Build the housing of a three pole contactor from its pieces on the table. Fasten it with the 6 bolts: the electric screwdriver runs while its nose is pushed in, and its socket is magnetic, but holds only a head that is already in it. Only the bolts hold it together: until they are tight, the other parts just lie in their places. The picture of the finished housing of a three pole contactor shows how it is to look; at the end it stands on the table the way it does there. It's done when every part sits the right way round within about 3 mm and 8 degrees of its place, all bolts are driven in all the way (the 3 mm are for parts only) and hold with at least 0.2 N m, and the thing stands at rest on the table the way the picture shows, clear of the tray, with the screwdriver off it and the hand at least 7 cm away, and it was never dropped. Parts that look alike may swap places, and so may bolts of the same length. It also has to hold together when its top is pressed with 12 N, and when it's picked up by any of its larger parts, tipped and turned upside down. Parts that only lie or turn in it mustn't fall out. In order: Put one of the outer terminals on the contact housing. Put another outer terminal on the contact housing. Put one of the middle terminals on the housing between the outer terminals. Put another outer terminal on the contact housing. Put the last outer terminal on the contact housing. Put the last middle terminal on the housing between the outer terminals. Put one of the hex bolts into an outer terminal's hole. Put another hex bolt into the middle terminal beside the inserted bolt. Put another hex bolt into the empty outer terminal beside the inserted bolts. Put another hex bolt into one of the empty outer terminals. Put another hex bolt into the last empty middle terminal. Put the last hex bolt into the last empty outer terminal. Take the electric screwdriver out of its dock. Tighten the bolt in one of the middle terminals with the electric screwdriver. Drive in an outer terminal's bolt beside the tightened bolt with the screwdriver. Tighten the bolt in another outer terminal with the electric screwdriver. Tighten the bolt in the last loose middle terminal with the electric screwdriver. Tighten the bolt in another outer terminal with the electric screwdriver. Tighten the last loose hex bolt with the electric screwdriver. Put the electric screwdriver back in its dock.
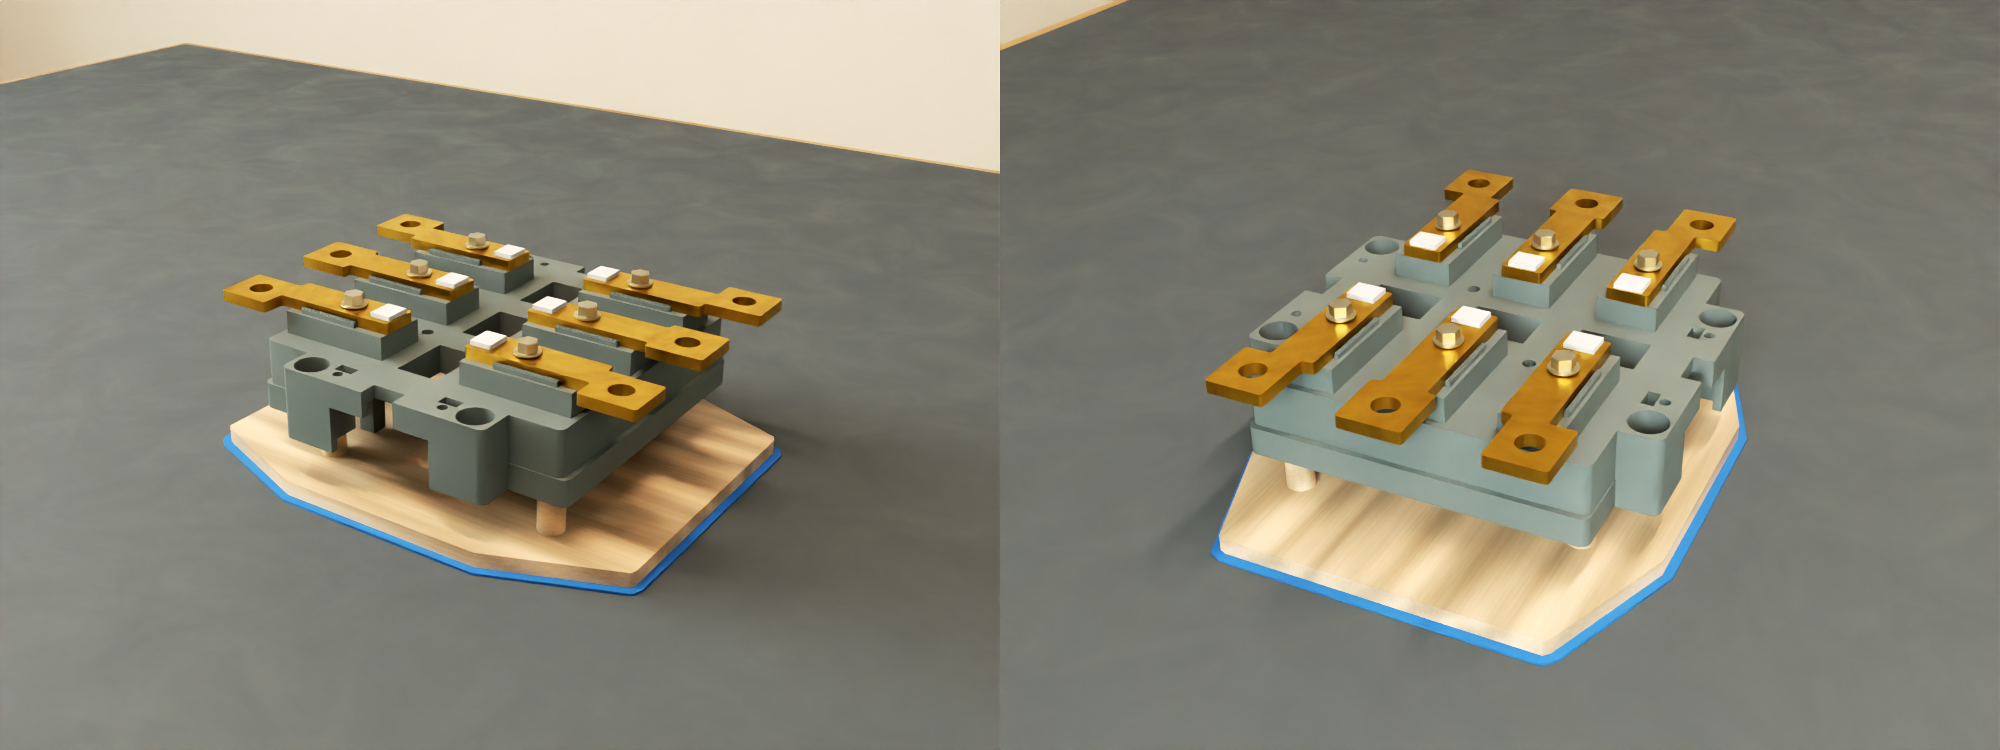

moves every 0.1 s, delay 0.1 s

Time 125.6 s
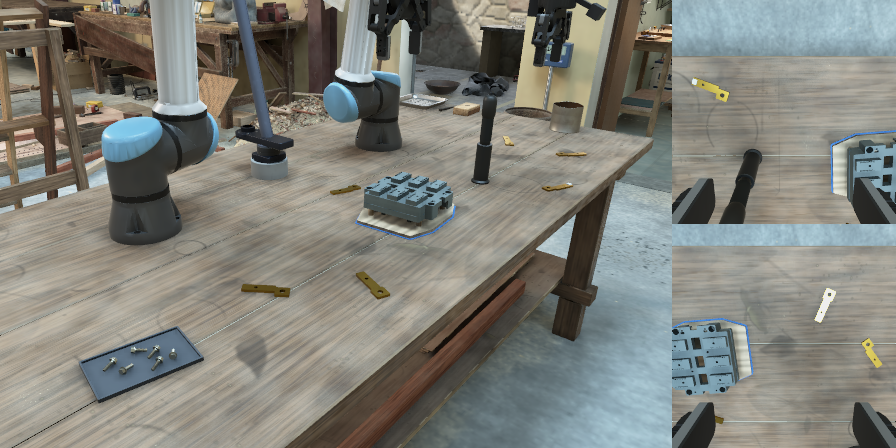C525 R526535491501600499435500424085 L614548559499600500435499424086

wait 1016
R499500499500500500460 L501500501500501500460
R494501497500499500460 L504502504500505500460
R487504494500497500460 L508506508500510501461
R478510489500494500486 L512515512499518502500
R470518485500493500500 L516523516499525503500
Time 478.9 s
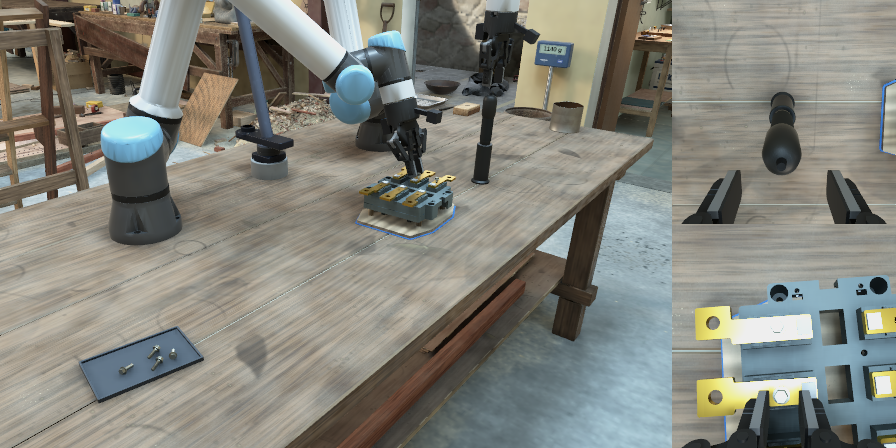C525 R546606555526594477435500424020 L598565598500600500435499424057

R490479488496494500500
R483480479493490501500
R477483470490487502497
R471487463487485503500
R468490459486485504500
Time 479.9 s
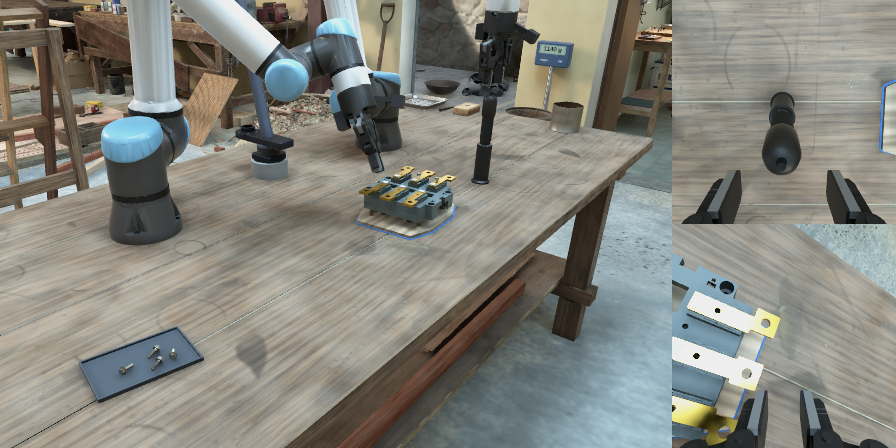C525 R518594520530584454479459411022 L598565598499600500435499424057

R468499458485488511500
R468499458485489512500
R467500458485490513500
R465501458486490514500
R466502459486491515500
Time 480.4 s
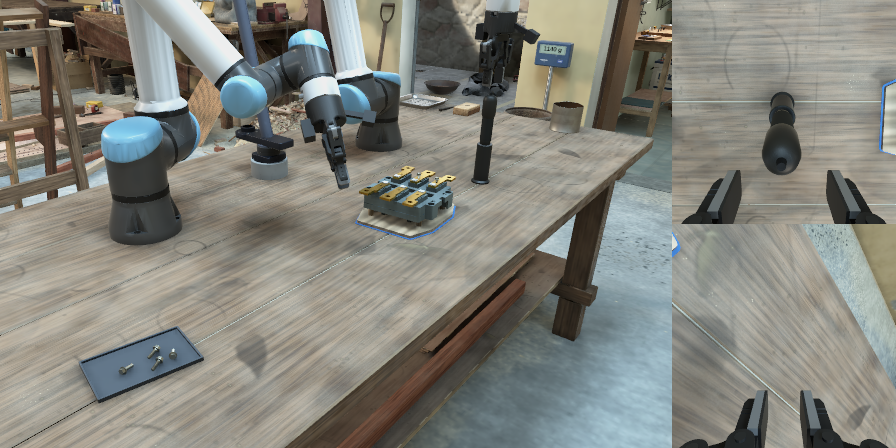C525 R500594498523576440509437423022 L598565598499600500435499424057

R465503458486491516500
R466504458487492517500
R466504457487492518500
R466504458488493520500
R466504460489494520500
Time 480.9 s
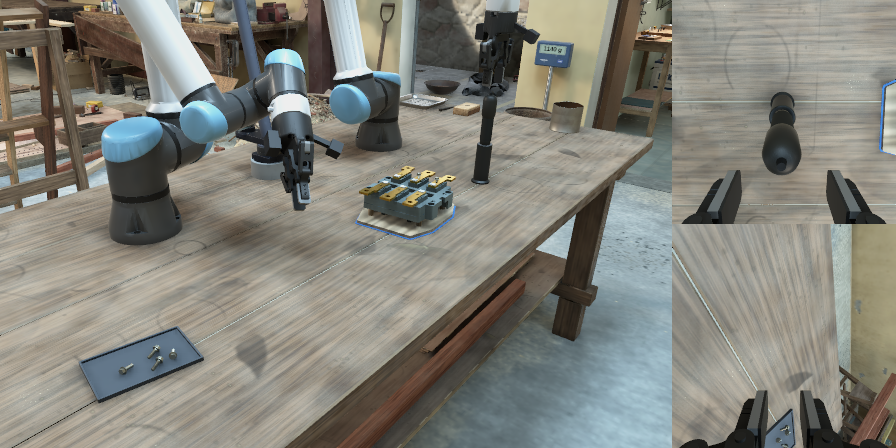C525 R482595478512568428539430441022 L598565598500600500435499424057

R466505459490495521500
R467505460491496521500
R466505459492496523500
R465505459493496523500
R466505459494497523500
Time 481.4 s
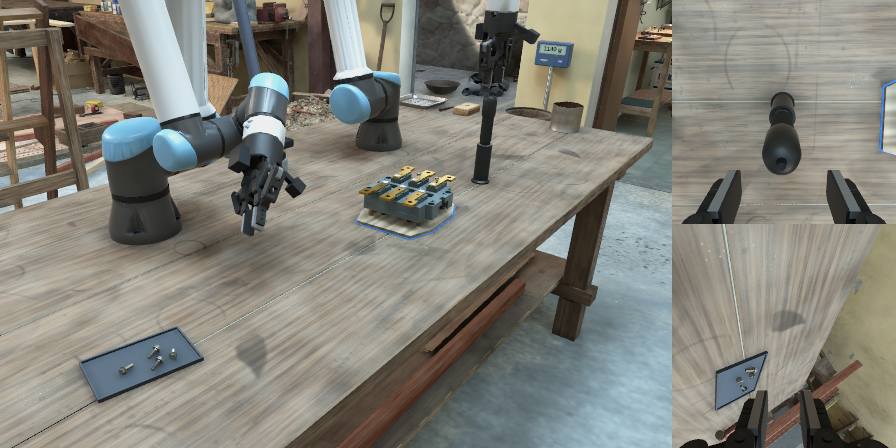C525 R462598454493558419573447456022 L598565598500600500435499424057

R467506458495498524500
R467508459496499525500
R467509460497500525500
R466511461499500525500
R470511468500500521500
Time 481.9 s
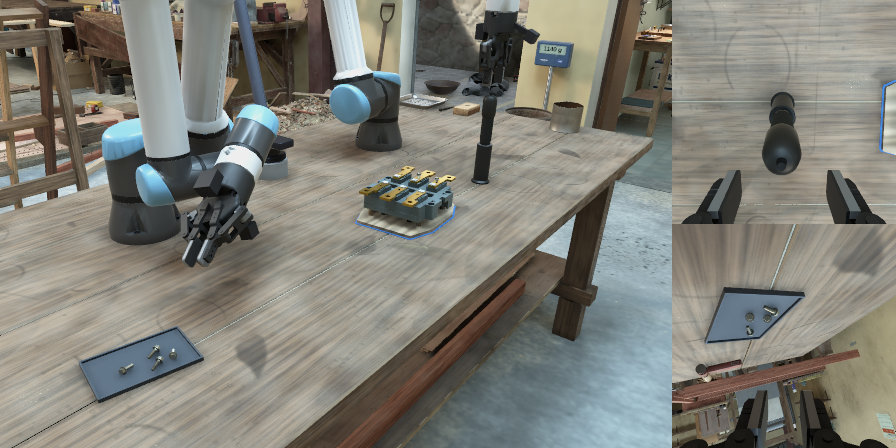C525 R443602434472547417590483460022 L598565598500600500435499424057

R477510475500500517500
R487506484499500511500
R495503492499501506500
hold
R500500499
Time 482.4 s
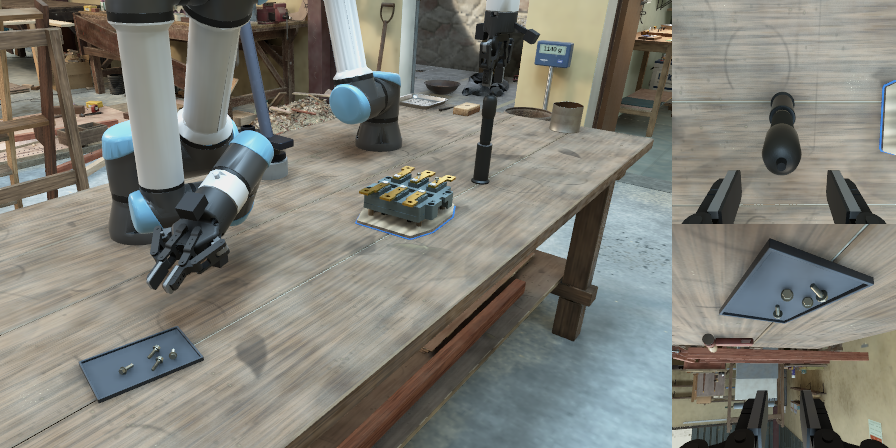C525 R437605426463542417591500459022 L598565598500600500435499424057

hold
R500500500
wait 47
R499505499502500499500
R499512498504500498500
R499520496507500497500
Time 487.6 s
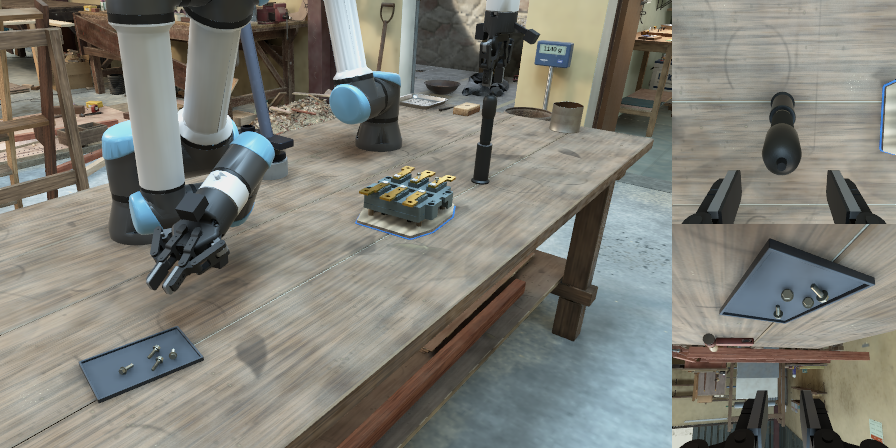C525 R437606426463544418591500459022 L598565599500600500435499424057

R498526493510500496500
R498523494508500496500
R498514497505499498500
hold
R500501500501500499500
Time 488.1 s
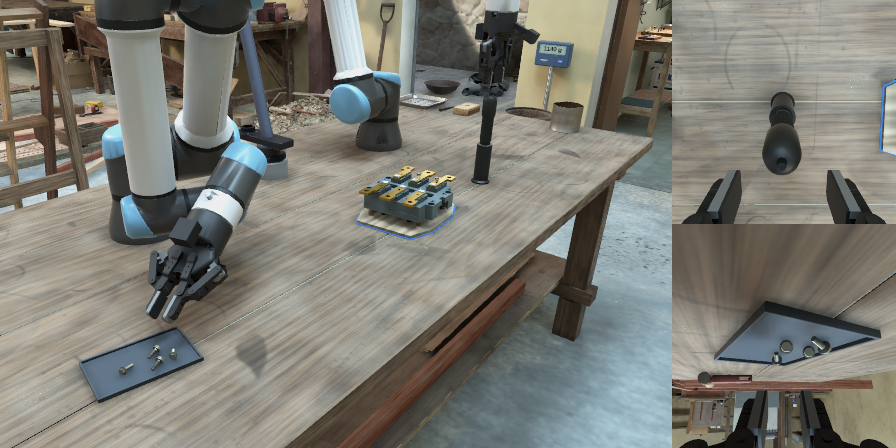C525 R436616423466555424591500459022 L598565599500600500435499424057

hold
hold
hold
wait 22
R500500500500500500494
R499503498
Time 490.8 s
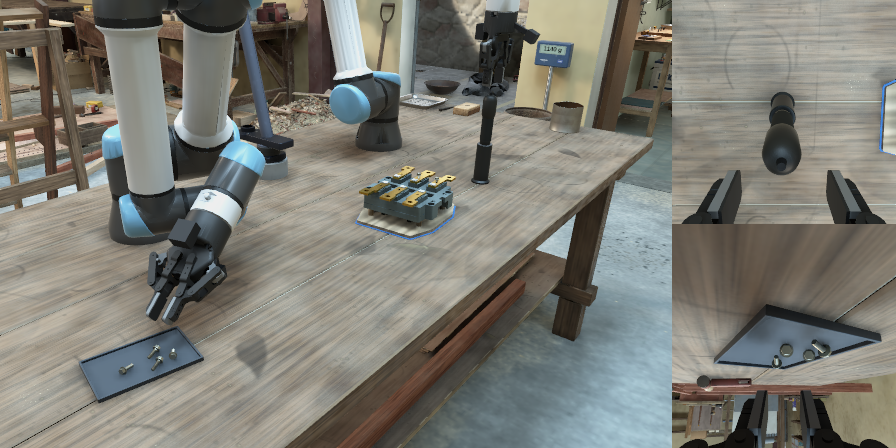C525 R436616423466556424591500459022 L598565598500600500435499424057

R499508495
R498513491
R497517489
R497516491
R498513495
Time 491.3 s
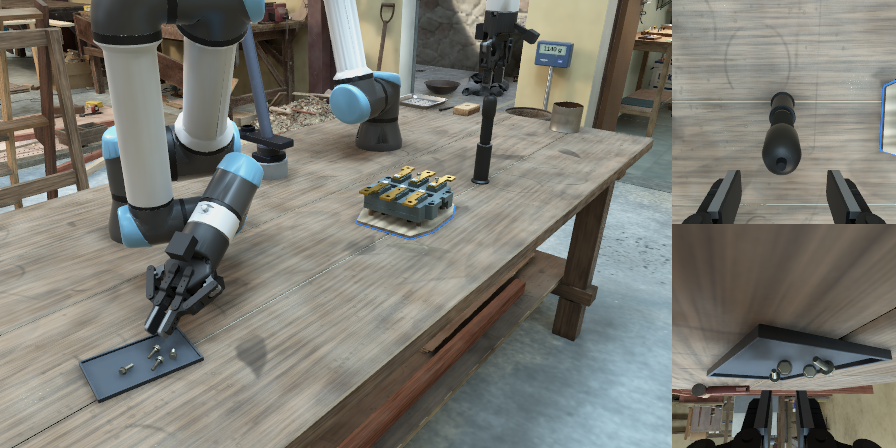C525 R435622420466556424591500459016 L598565599500600500435499424057

R499509497
R500504499
hold
R500500500
R500500500500500500491
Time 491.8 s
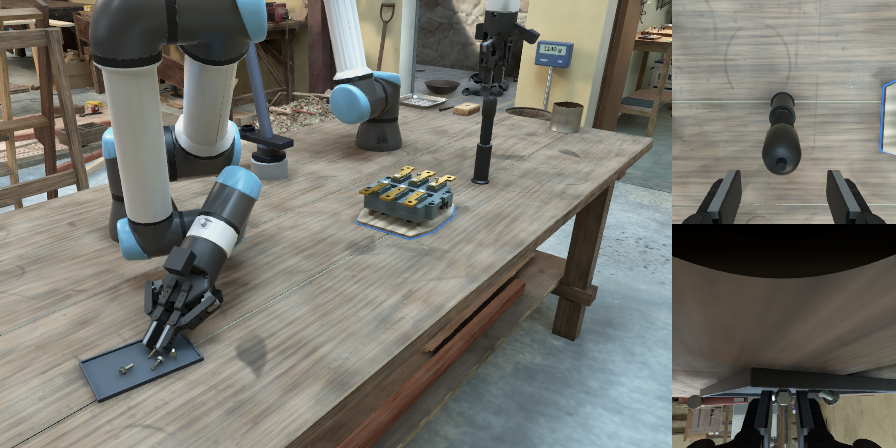C525 R434625419466556424591500459016 L598565598500600500435499424057

hold
hold
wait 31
R500497500
R500493500
R503487503500500497500
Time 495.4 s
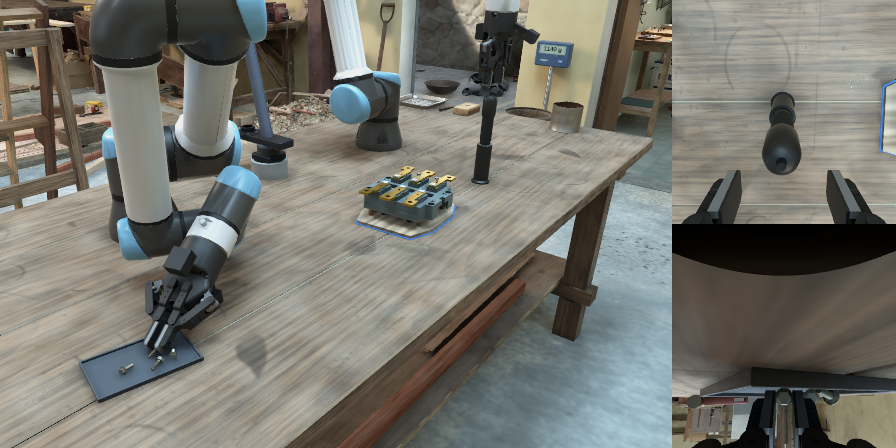C525 R434624419466555424591500459011 L598565598500600500435499424057

R508479506499501493500
R518474512499502488500
R526474520499503482500
R532475527499504479500
R534479530500504478500
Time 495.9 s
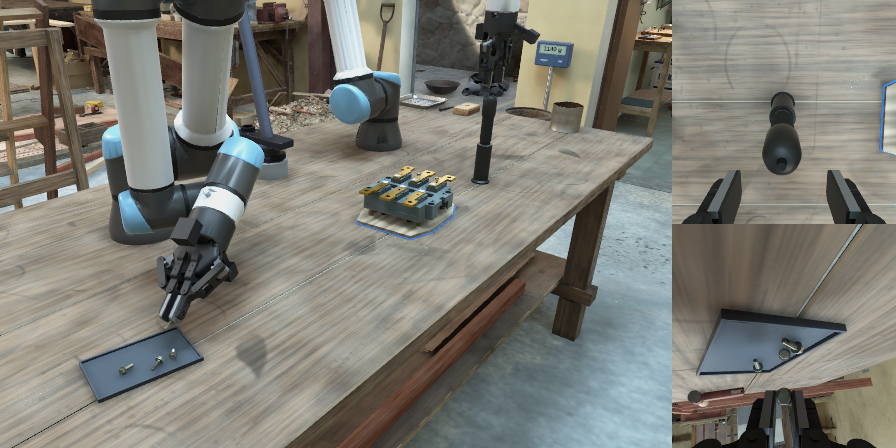C525 R443613425476559423587479456011 L598565598500600500435500424057

R536481533501505477500
R536484534503505478500
R537485536504506479500
R536487536505506480500
R536489537505506480500
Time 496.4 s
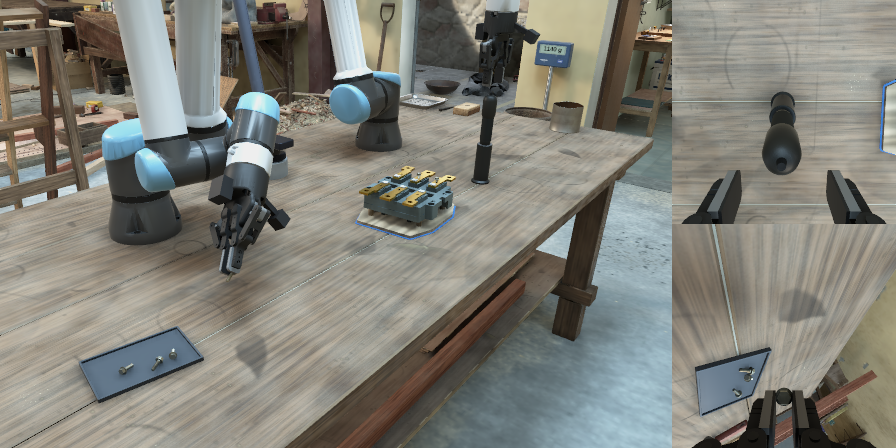C525 R463604443493566425568448448011 L598565598500600500435500424057

R536490538506506480500
R536492538507507481500
R535494539508507482500
R534496540508507483500
R532497540508507484500
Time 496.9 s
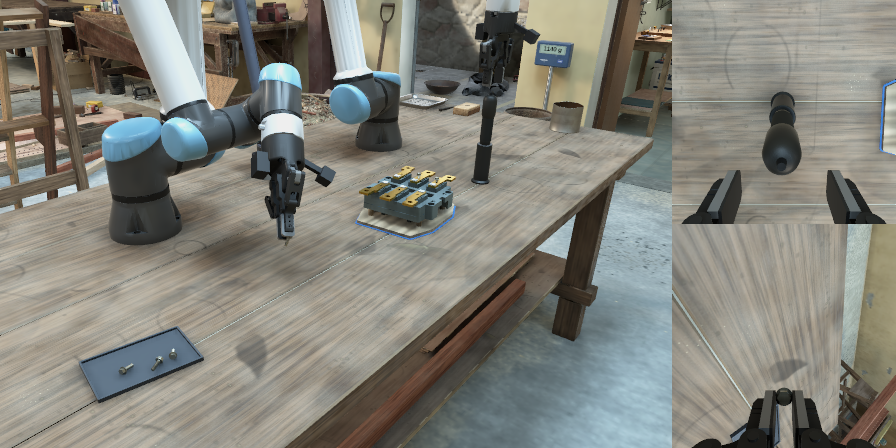C525 R482600463509573432538434435011 L598565598500600500435499424057

R532497541509508484500
R533496542510508485500
R532496542510508486500
R530496542511509487500
R529497544511510487500
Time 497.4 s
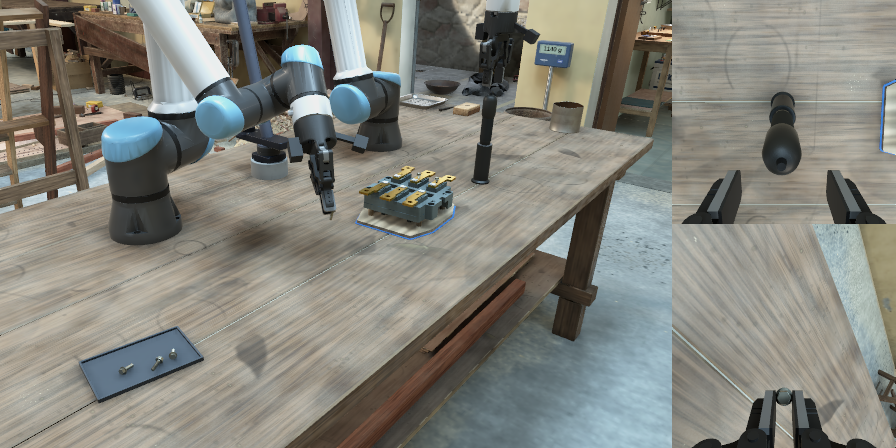C525 R500598486520578441509439422011 L598565598500600500435500424057

R527498545511509488500
R526498545511509489500
R525498544512510490500
R526499545512511490500
R527499546512511491500
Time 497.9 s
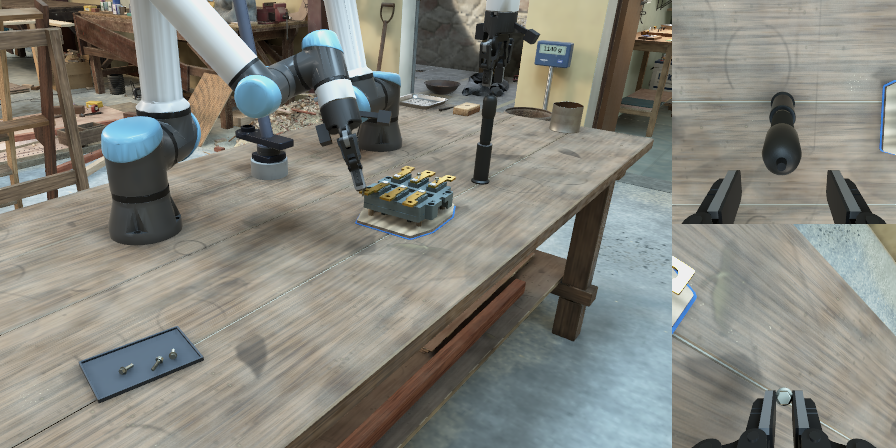C525 R514596510527583452481456412011 L598565598500600500435500424057

R526500546512511492500
R523501547512511493500
R521501546512512493500
R521501547512513493500
R521502549512513494500
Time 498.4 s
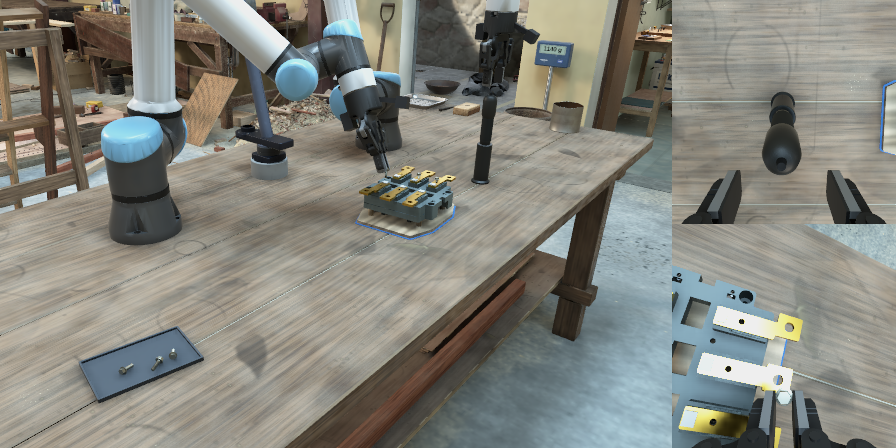C525 R527596535530588463456479413011 L598565598500600500435500424057

R520502550512513495500
R517505546511512497500
R514509539510511497500
R511512528508508498500
R507514516505504499500
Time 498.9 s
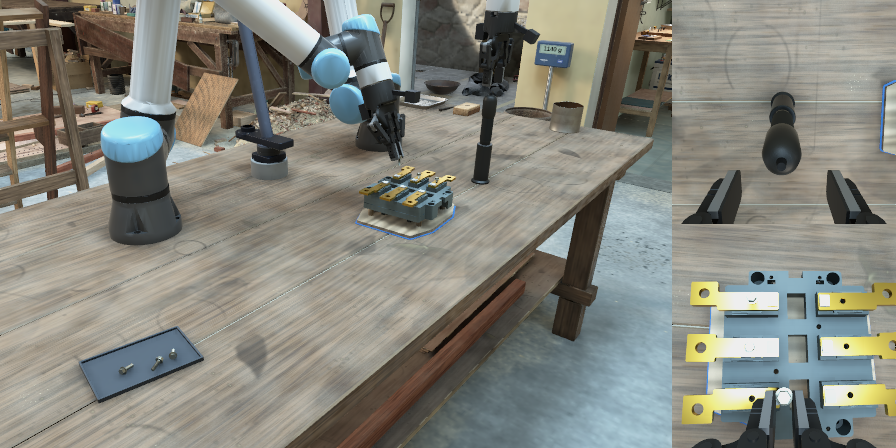C525 R536599559530592473436498423011 L598565598500600500435500424057

R503512506502502499500
R501508502
R501504500
hold
hold
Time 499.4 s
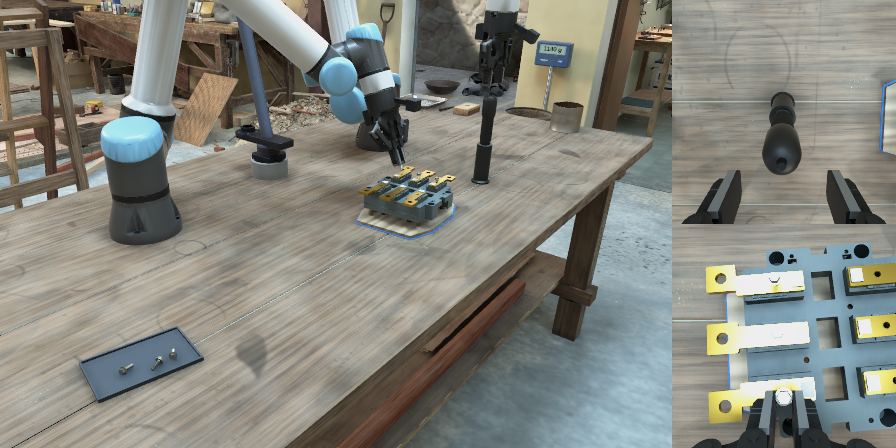C525 R538603562530592475434501425011 L598565599500600500435499424057

hold
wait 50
R500501500
R499503501
R499504501500500501500
R499504501
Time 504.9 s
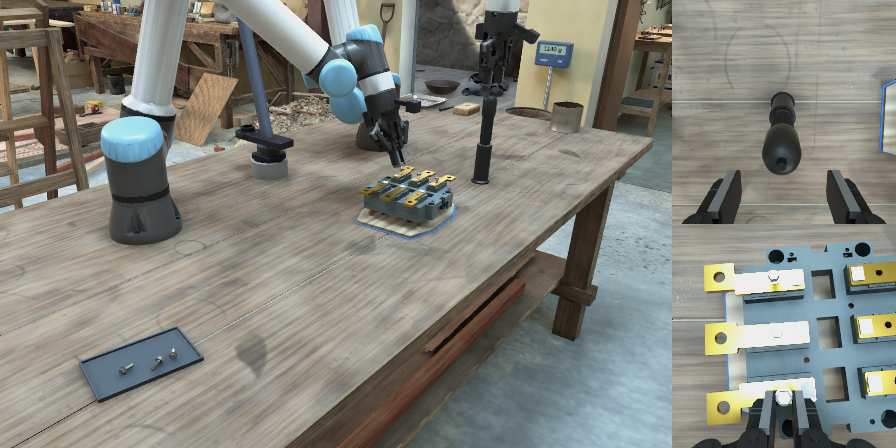C525 R537604562530592475434501425011 L598565598500600500435499424057

R500503501
R500503500
R501502500
hold
hold
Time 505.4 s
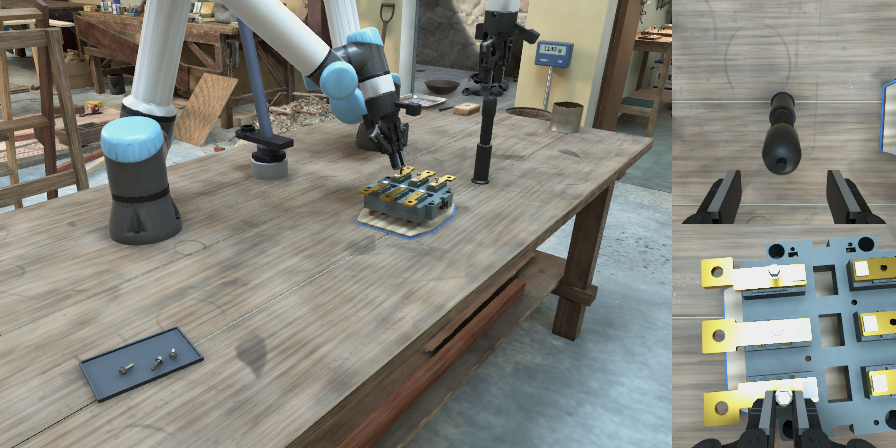C525 R538605562529592475434500425011 L598565598500600500435499424057

hold
R499500500
R499500499
hold
R501500499
hold
